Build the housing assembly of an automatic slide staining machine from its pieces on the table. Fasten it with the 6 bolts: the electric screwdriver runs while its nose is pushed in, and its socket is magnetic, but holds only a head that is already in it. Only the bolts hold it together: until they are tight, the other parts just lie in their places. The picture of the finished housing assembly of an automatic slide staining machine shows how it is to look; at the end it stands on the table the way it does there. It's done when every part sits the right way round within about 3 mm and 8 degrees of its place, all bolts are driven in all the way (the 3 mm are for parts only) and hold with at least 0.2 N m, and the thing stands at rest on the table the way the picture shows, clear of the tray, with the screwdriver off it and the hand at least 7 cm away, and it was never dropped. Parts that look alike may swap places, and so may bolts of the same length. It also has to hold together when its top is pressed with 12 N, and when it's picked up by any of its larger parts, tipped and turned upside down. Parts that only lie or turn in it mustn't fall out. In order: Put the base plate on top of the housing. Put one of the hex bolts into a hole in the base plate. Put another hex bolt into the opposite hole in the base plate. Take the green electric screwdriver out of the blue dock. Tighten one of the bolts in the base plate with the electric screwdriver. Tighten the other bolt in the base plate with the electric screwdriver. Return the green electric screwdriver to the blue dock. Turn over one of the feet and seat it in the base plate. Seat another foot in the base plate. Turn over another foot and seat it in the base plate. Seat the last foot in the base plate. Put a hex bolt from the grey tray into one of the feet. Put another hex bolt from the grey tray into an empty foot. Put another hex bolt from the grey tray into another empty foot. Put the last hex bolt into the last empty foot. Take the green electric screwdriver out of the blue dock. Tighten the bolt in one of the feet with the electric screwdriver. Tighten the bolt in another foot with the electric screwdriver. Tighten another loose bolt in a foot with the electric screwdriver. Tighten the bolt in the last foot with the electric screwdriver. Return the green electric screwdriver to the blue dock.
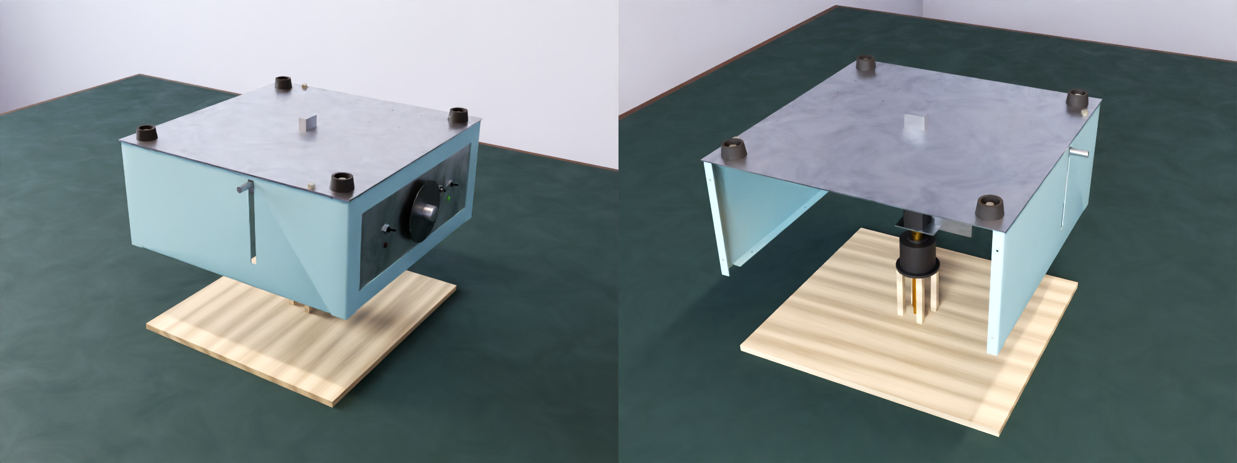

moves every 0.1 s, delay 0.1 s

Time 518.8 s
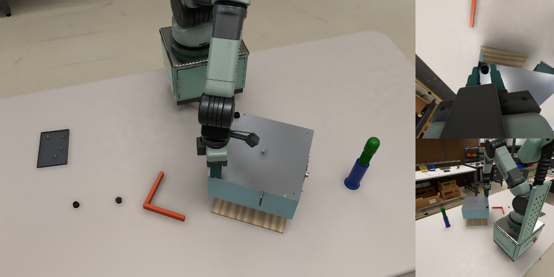C552 R507720398500600500493500600027e515610461

R466496501
R458506503500501500500
R454515504
R453523505500501500500
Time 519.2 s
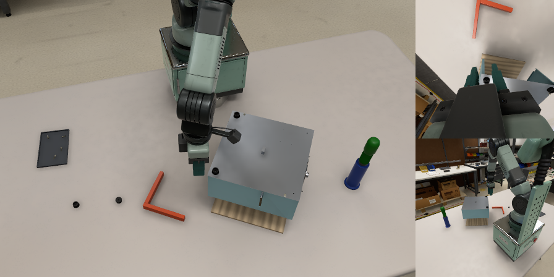C552 R494718398500600500494500600032e509608460

R454525504500501500500
R453526504
R453527504500501500500
R455528504
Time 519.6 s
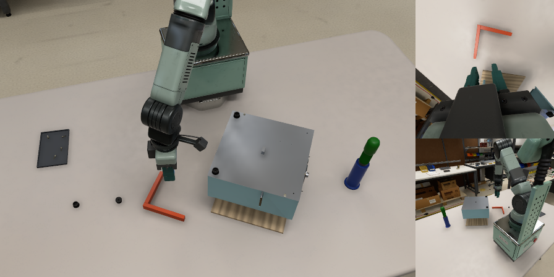C552 R475728400500600500495500600032e499613454

R455528504
R456529503500501500500
R455531503
R457533503
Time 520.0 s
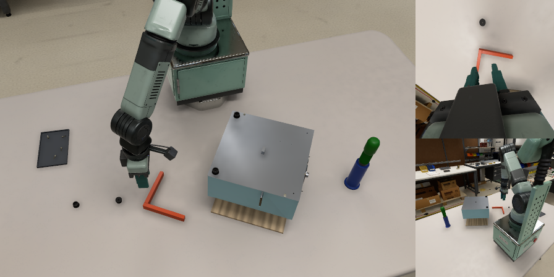C552 R456740402501600500496500600032e486620447

R459535503500501501500
R466533502
R472530502
R481523501499500500500
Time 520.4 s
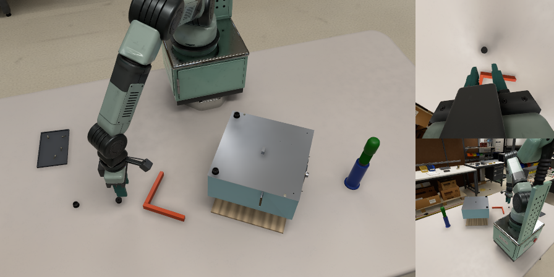C552 R440754403500600501497499600032e473632442

R489517501
R495509500
R498503500
hold
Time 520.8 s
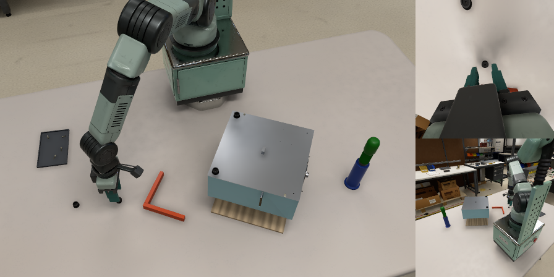C552 R434761404500600500498500600032e468638440

R500500500
hold
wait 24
R500500500500500499497
R501501500500500496508
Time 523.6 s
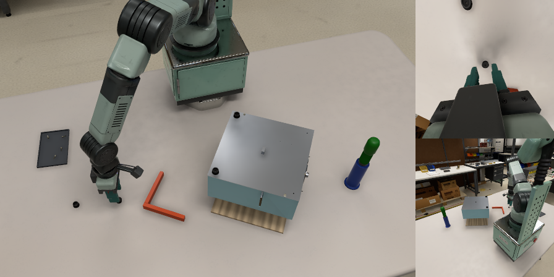C552 R434761403500600500497500600032e468638440

R501503500500500492500
R502504501501500485497
R502505501501500478500
R503505501501500473500
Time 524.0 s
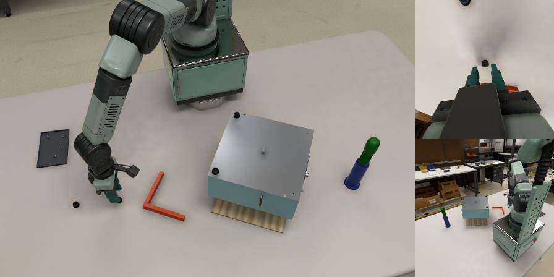C552 R435762403512599500497500600030e461640441

R503504500500500470500
R503503500500500469500
R503503500501500469500
R502504500501500469500
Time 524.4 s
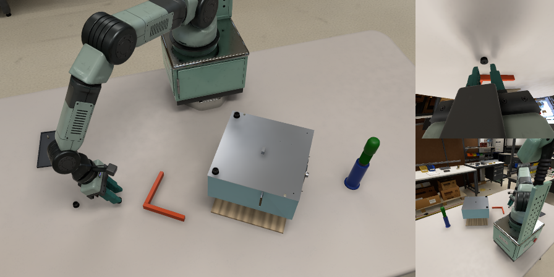C552 R436764403549587501497500600026e442653446

R502504499501500471500
R501504500500501477500
R501505500500500484500
R500506501500500491500
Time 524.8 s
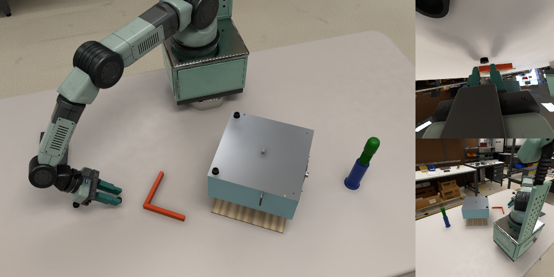C552 R437765403579562502497500600026e431678451

R501506500500500495500
R501505500
R501503500500500500497
R500502500500500500508
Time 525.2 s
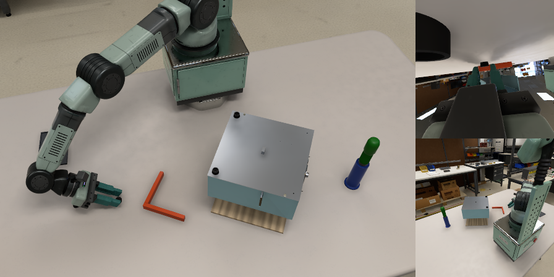C552 R437767403584554502497500600026e430688453

R499500500500500500497
hold
hold
R500500500500500500497
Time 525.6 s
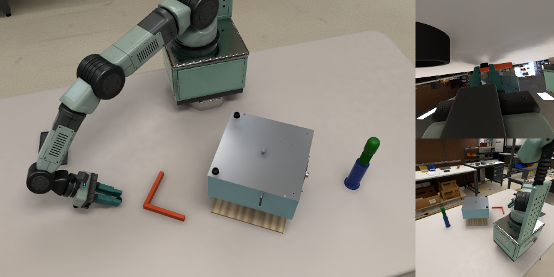C552 R437767403584554502497501600020e430688453

hold
hold
hold
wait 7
R500500500500500501500
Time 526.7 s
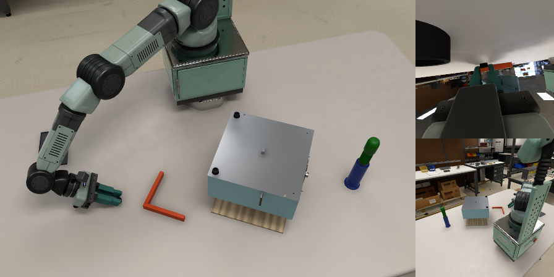C552 R437767403584554502497500600018e430688453

R501499500500500503500
R501498501500500507500
R502498501500500516500
R502498501500500525500
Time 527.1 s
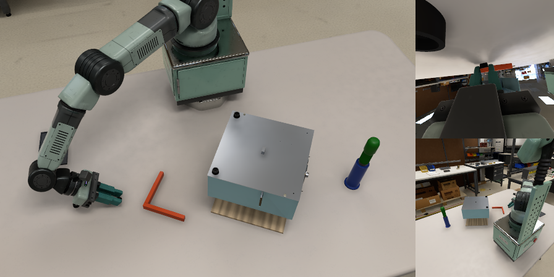C552 R437767404580560502498500600018e431683452

R501498500500500531500
R500500501499500533500
R500501500499500535500
R499502501499500536500
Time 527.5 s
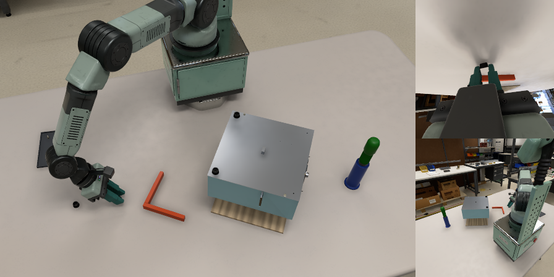C552 R437767404548588501498500600019e441657446

R499502500500500533500
R500503500500500530500
R501504499500499521500
R501504499499499511500
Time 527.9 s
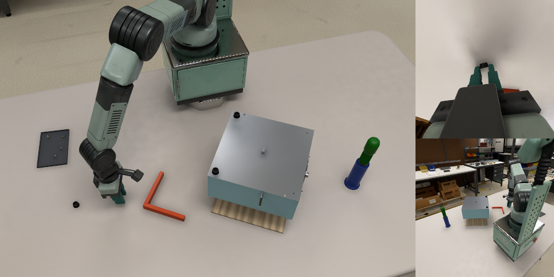C552 R438768404505600501498500600019e462643439

R501505500
R504505500
R506506501
R506505500
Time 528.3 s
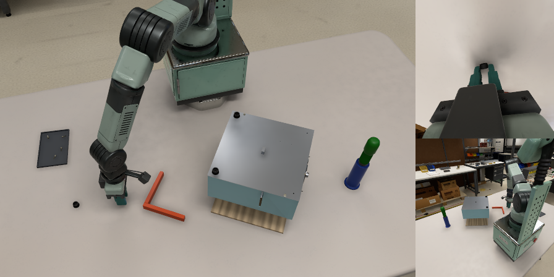C552 R438770404500600500497500600019e468642438

R506505500
R507506500
R506505500
R504503500
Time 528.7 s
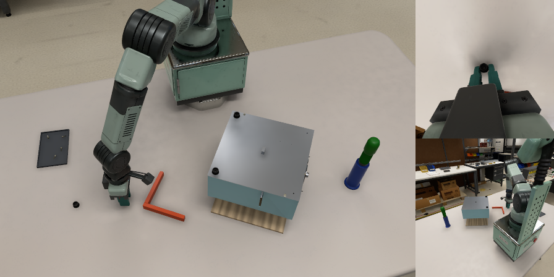C552 R441771404499600500498500600019e470643437

hold
R502501500500500499508
hold
hold
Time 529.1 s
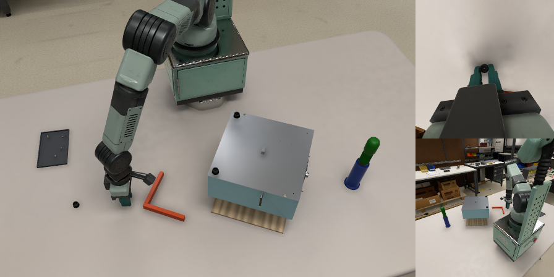C552 R441771404500600500498500600020e470643437

hold
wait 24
R500500500500500500497
hold
hold
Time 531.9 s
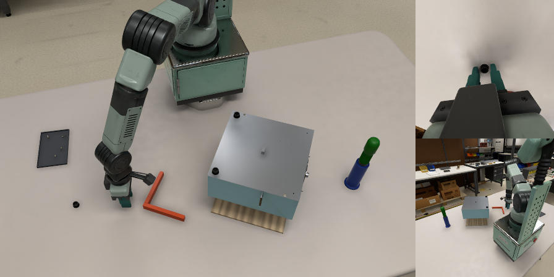C552 R441771404500600500498500600027e470643437

R500500500500500500497
hold
R500500500500500500497
hold
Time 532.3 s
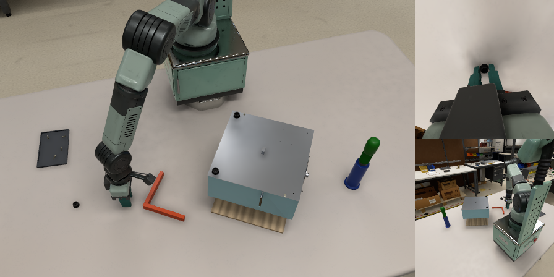C552 R441771404500600500498500600021e470643437

R500500500500500500497
hold
R500500500500500500497
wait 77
R500498500
R501495500
R505487498
R511478495
